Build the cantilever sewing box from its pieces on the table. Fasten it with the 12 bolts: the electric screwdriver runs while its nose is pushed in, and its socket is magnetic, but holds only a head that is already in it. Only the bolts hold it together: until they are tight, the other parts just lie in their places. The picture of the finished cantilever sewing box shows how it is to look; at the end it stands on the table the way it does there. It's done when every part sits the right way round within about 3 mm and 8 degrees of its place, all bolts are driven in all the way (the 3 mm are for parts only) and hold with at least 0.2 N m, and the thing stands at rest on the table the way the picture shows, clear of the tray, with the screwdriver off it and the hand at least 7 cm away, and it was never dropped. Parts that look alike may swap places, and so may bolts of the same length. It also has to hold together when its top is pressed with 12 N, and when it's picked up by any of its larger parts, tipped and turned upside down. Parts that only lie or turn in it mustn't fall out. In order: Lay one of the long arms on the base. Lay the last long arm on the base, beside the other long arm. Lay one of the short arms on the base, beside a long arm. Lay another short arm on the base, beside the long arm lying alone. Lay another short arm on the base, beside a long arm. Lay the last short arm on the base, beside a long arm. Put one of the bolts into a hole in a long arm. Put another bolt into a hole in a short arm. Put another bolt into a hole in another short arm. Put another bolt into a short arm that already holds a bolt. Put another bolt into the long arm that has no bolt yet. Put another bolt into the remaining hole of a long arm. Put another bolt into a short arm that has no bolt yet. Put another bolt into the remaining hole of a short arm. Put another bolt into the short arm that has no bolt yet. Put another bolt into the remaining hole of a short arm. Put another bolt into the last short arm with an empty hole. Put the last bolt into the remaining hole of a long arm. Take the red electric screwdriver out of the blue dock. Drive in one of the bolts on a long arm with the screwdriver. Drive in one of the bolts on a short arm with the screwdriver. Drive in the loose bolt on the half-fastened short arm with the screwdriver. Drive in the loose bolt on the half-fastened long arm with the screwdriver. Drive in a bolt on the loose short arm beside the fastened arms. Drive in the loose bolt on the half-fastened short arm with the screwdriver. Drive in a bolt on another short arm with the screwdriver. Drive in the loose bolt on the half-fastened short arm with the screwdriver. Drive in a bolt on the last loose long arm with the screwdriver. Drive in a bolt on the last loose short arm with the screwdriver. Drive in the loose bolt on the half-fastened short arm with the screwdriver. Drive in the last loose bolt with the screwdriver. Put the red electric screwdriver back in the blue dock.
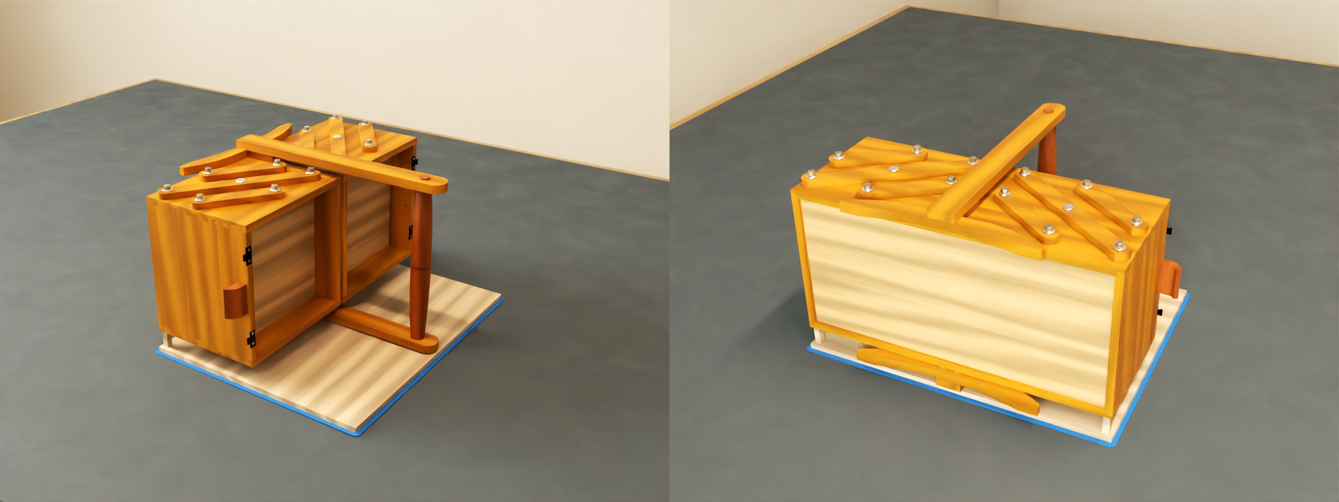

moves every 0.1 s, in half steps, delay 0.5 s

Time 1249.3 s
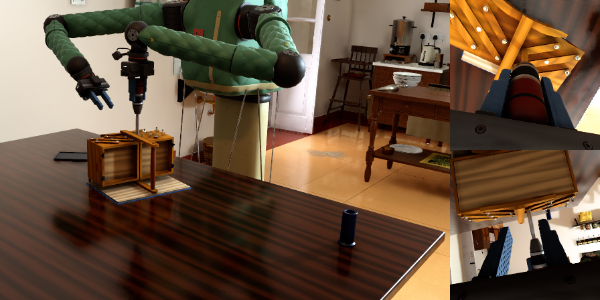C516 R395603728560556443569500573033e311541872 L427589698500600500561500579035e550551673

hold
hold
hold
hold
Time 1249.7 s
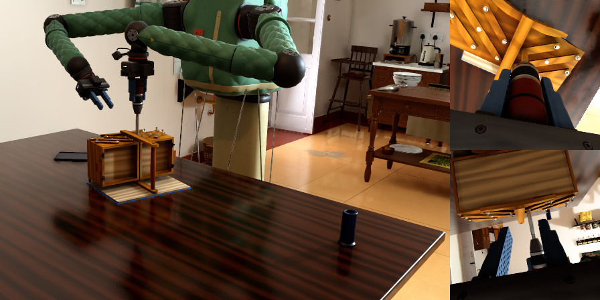C516 R395603728560556443569500573033e311541872 L427589698500600500561500579035e550551673

hold
hold
hold
hold
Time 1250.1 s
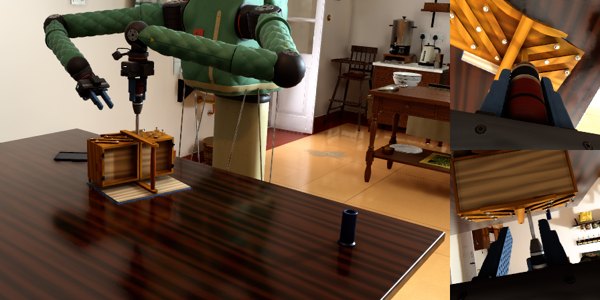C516 R395603728560556443569500573033e311542872 L427589698500600500561500579035e550551673

hold
hold
hold
hold
hold
